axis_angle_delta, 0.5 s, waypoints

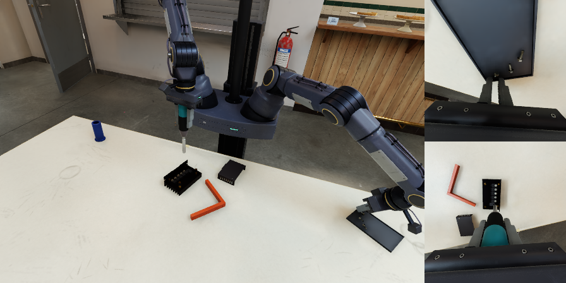R 406 -71 1011, 2 -1 -100, -18 -98 0, 33. L 338 591 784, -40 -25 -88, 53 -85 0, 11. Base. Camera 1037 223 1420, -78 -24 -57, -33 94 6

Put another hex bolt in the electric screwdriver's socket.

right position: 0.0 0.0 0.1; rotation: 0.93 -0.24 -0.26 0.1; gripper: 0.0
left position: 0.1 0.0 -0.8
base: 0.0 0.0 0.0
